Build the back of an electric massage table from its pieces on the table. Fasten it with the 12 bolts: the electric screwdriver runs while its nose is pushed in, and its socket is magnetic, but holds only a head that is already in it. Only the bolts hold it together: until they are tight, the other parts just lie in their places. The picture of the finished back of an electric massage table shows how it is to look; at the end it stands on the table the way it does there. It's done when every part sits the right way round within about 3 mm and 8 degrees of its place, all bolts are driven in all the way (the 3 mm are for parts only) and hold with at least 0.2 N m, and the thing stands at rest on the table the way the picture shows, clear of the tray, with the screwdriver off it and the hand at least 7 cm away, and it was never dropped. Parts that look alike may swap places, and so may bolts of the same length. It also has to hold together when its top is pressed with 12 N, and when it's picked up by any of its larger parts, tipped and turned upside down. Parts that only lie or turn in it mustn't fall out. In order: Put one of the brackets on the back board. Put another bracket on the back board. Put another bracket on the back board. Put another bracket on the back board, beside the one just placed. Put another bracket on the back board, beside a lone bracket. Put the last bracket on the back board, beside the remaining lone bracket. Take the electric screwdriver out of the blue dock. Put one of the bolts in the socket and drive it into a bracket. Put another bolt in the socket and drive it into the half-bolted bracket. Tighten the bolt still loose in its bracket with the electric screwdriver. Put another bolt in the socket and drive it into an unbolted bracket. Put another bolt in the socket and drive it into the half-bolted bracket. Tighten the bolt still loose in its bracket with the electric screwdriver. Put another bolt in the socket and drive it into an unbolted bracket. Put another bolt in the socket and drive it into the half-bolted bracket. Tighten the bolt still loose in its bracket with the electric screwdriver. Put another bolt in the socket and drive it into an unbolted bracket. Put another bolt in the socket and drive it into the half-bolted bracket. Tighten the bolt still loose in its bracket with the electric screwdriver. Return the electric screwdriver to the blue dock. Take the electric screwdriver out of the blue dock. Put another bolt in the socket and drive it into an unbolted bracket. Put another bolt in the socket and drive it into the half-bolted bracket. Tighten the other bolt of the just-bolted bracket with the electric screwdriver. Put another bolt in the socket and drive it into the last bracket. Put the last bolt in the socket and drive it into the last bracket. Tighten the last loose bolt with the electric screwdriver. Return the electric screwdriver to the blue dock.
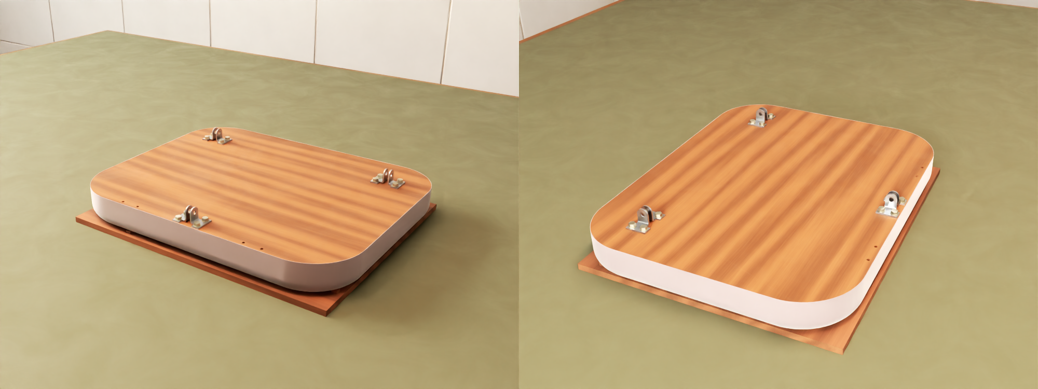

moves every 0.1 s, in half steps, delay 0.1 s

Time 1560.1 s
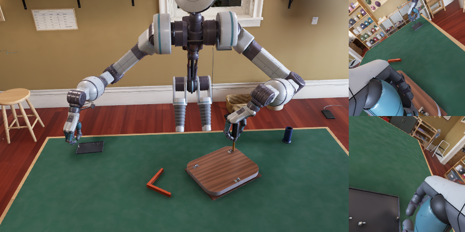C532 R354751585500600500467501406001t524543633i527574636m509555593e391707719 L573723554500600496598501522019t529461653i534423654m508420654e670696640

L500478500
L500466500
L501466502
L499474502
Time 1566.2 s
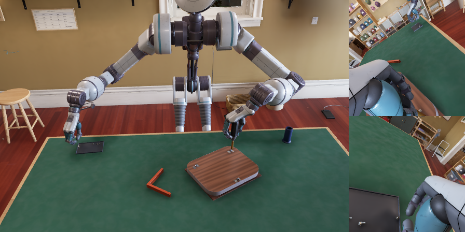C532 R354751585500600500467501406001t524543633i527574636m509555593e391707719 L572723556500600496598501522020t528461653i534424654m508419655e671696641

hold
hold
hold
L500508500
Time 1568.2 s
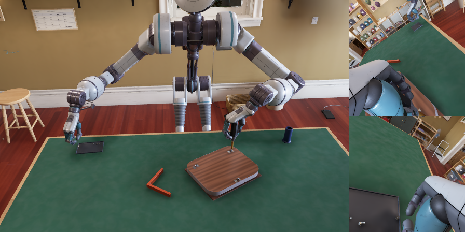C532 R354751585500600500467501406001t524543633i527574636m509555593e391707719 L572723556500600496598501522019t530460653i534423654m508419654e671696641

L501486498
L500478500
L500468500
L501466502
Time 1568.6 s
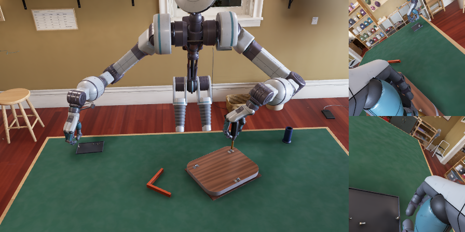C532 R354751585500600501467501406001t524543633i527574636m509555593e391707719 L572721556500600496598501522019t529461653i534423654m508419655e671696640

L498472501
L498480501
L500488500
L500494500
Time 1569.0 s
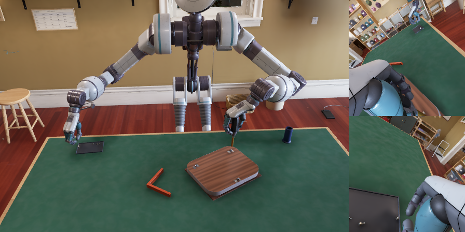C532 R354751585500600500467501406001t524543633i527574636m509555593e391707719 L572716556500600496598501522019t528461653i534423654m508419655e671694638

L500496500
hold
hold
hold
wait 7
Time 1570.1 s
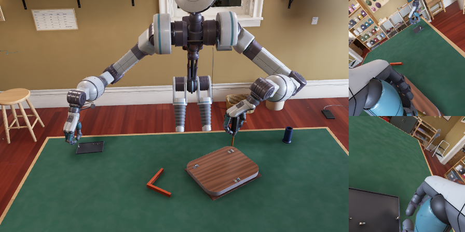C532 R354751585500600501467501406001t524543633i527574636m509555593e391707719 L572715556500600496598501522019t528461653i534423654m508419655e671694638

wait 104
L505496503
L514492505500498500500
L533484506499494502500
L553476504497492503500
L575474502495488504500
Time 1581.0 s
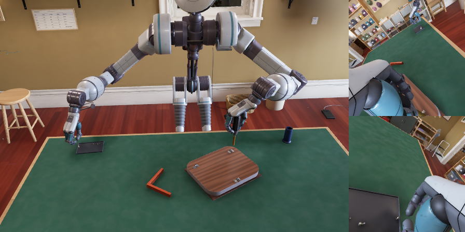C532 R354751585500600500467501406001t524543633i527574636m509555593e391707719 L576713556499600496597502524019t528461653i534423654m508419655e675691643

L591474498495484504500
L601478497495482505500
L603480499497482503500
L604484501497480503500
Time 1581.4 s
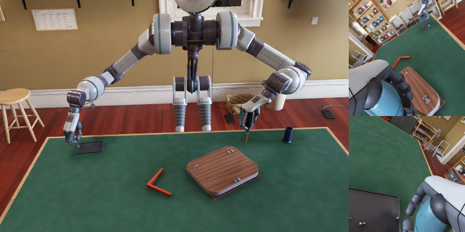C532 R354751585500600500467500406001t524543633i527574636m509555593e391707719 L595709556497600492594506535019t528461653i534423654m508419655e686680657

L602484503496478501500
L594486510498478501500
L576488519500482500500
L562490522500484500500
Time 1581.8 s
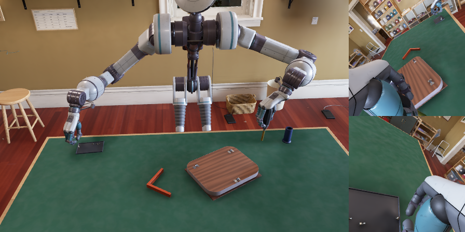C532 R354751585500600500467500406001t524543633i527574636m509555593e391707720 L615706557497599489587508548019t528461653i534423654m508419655e695665671

L554490523499486498500e531396552
L541492522499488498500e527380536
L524494518499492498500e521362517
L515496517502494499500e513340501
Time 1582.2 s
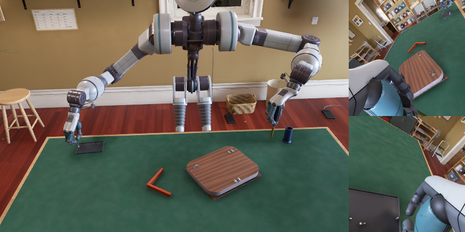C532 R354751585500600500467500406001t524543633i527574636m509555593e391707720 L625705561498599489583508556019t528461653i534423654m508419655e701642679

L519492516500494500500e503342497
Re500498500 L526494518500492500500e495372505
L526496520500492500500
L527496524502490499500
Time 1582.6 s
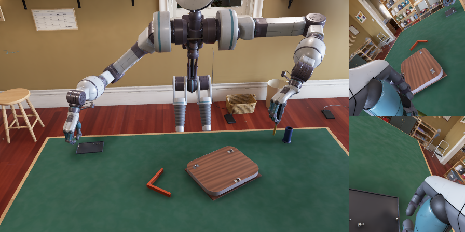C532 R354751585500600501467501406001t524543633i527574636m509555593e391707720 L628706565499600490580507559019t528461653i534423654m508419655e701619679

L544464532497484497500
L552496560503480497500
L570492568503474497500e470388558
L575496571505472496500
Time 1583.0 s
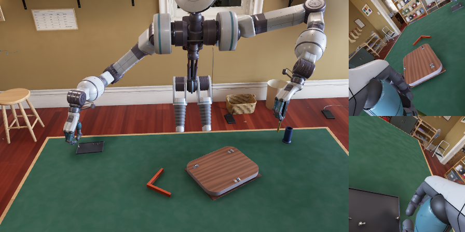C532 R354751585500600500467500406001t524543633i527574636m509555593e391707720 L636703571501600490574506567019t528461653i534423654m508419655e697599684

L573502563505472496500
L568504550505476495500
L550506532505482495500
L534504520505488496500
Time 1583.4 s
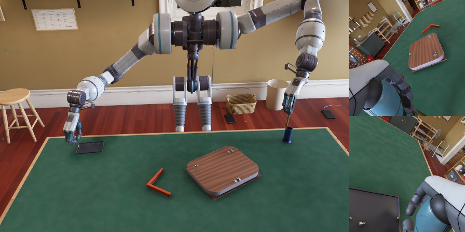C532 R354751585500600500467500406001t524543633i527574636m509555593e391707720 L652704585505600494559502581019t528461653i534423654m508419655e691582695

L517502510503492497500
L507500504
hold
Lt498476491
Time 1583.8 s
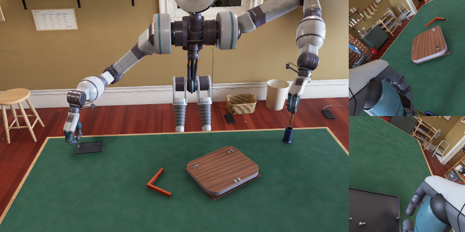C532 R354751585500600500467501406001t524543633i527574636m509555593e391707719 L656705587507600496555500584019t528461653i534423654m508419655e690579695

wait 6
Lt497476491
L500502500
L498510501
L498522499
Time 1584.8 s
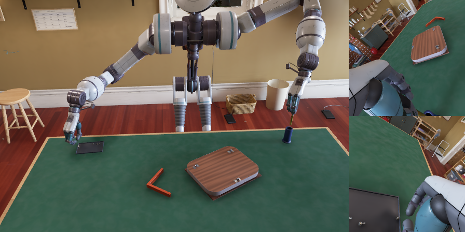C532 R354751585500600500467501406001t524543633i527574636m509555593e391707719 L656705587507600496555499584019t528461653i534424654m508419655e690579694

L498532499498500501500
L499542498
L498552499
L498556499
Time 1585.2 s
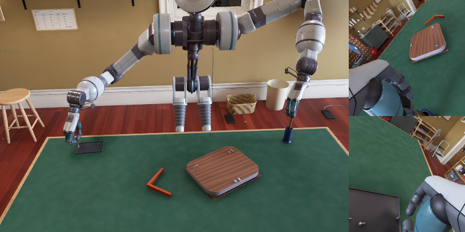C532 R354751585500600501467501406001t524543633i527574636m509555593e391707719 L655713587507600495555500584019t528461653i534424654m508419655e692582691

L499556498
L500552500
L501546502
L499536502
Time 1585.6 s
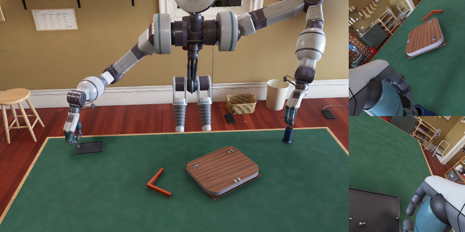C532 R354751585500600501467501406001t524543633i527574636m509555593e391707719 L655726587507600496555500584019t528461653i534424654m508419655e694588681

L500526500
L500518500
L500514500
L498508501
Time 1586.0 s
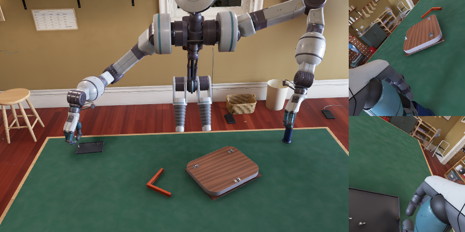C532 R354751585500600501467501406001t524543633i527574636m509555593e391707719 L655730586507600495555500584019t528461653i534424654m508419655e694589678

L500504500
L500502500
hold
hold
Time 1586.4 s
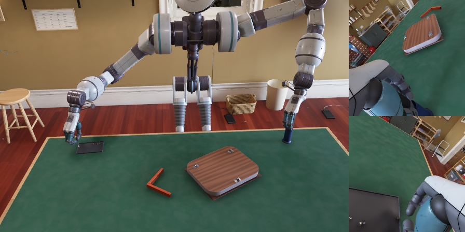C532 R354751585500600500467501406001t524543633i527574636m509555593e391707719 L655731587507600495555500584019t528461653i534424654m509419655e694589676

hold
Le524572574
L499500498t498485496i499506498m500509497
L499502498t500498500i500501500m500502500
Lt500501500i500499500m500499500
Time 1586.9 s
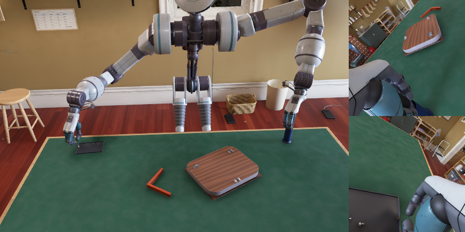C532 R354751585500600500467501406001t524543633i527574636m509555593e391707719 L655731587507600495555500584020t528462653i534424654m509419655e697598685

L500502500500500500500
Lt500500499i500499499m500499499
Lt500500499i500499500
Lt500502500i500496500m500496500
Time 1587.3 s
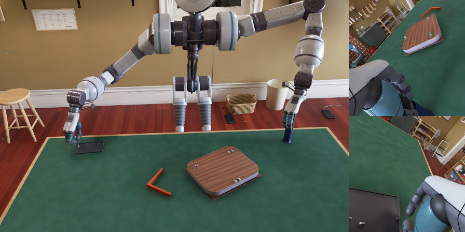C532 R354751585500600501467501406001t524543633i527574636m509555593e391707720 L655731587507600495555501584024t528464653i534423654m508417655e697599686

Lm500497500
Lt499502500
Lt497502500i500498501m500501500
Lt496502500i500498501
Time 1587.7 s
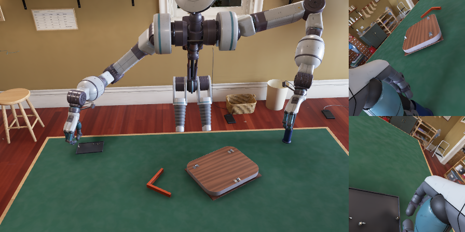C532 R354751585500600500467501406001t524543633i527574636m509555593e391707720 L655731587507600495555501584029t528466653i534419654m508414655e697599686

Lt496501501
Lt497504500i500496500m501498499
Lt498507500i500492500m501494500
Lt498510500i500490500m500491500
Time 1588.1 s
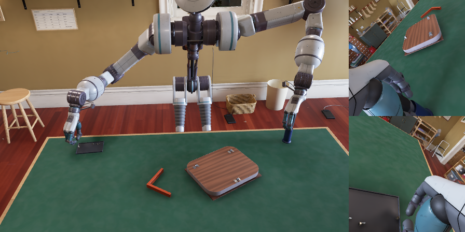C532 R354751585500600500467501406001t524543633i527574636m509555593e391707719 L655731587507600495555501584035t523469653i534415655m509414654e697599686

Lt499510500i500491500m500491500
hold
hold
Lt500501500
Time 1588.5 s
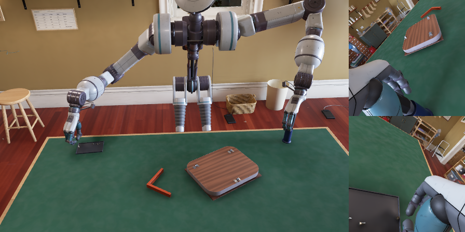C532 R354751585500600500467501406001t524543633i527574636m509555593e391707719 L655731587507600495555501584056t522480653i534404655m509404654e697599686

hold
L500496500
L499488498
L499478498
L500464500
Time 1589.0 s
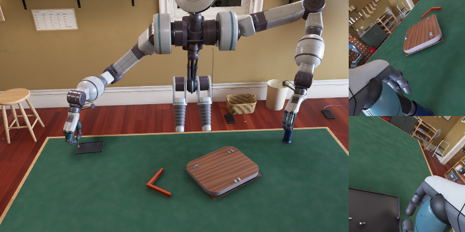C532 R354751585500600500467501406001t524543633i527574636m509555593e391707719 L655730586507600495555501584056t522481653i534404655m509404654e697598686

L501448502
L502434501
L500430500
L499428498
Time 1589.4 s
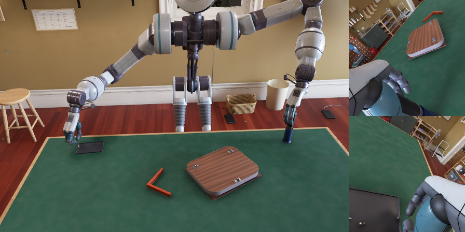C532 R354751585500600500467500406001t524543633i527574636m509555593e391707719 L656717587507600495555501584056t522481653i534404655m509404654e695590693

L499430498
L501430498
L500434500
L501440502e485476529
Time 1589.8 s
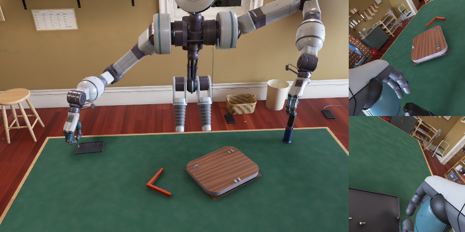C532 R354751585500600500467501406001t524543633i527574636m509555593e391707720 L656704586507600495555501584056t522480653i534404655m509404654e693586698

L499450502
L500464500
L499476498
hold
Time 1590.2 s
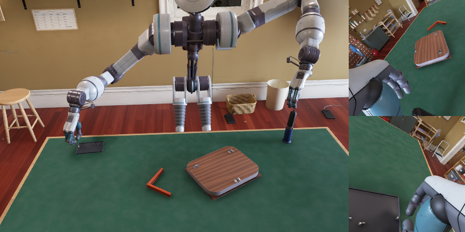C532 R354751585500600500467500406001t524543633i527574636m509555593e391707720 L655695587507600495555501584056t522480653i534404655m509404654e690582704

hold
hold
hold
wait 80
L500502500501500502500
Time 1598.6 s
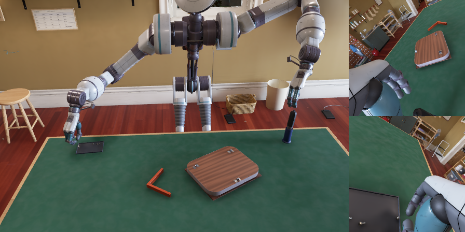C532 R354751585500600500467501406001t524543633i527574636m509555593e391707719 L655694587507600495555501584056t522480653i534404655m509404654e690582704

L502506501501500504500
L506516500502500506500
L510526499501500510500
L510538497501500512500
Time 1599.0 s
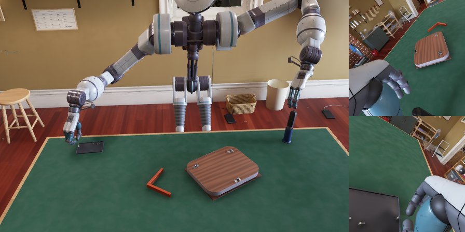C532 R354751585500600500467501406001t524543633i527574636m509555593e391707720 L656697587502600496555502584056t522480653i534404655m509404654e692587705

L510546497501500512500
L508556500503500510500
L504562499502500506500
L500566500
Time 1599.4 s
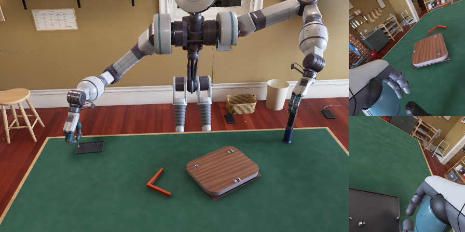C532 R354751585500600500467501406001t524543633i527574636m509555593e391707720 L658706587495600497554505584056t522481653i534404655m509404654e695596704

L498568501500500500500
L498566501
L496564501
L498556501
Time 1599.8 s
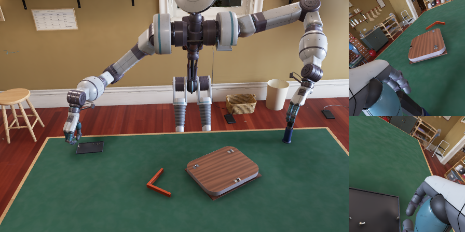C532 R354751585500600501467501406001t524543633i527574636m509555593e391707719 L657722586495600497555505584056t522480653i534404655m509404654e698605698

L500548500
L500534500
L498524501
L498516501
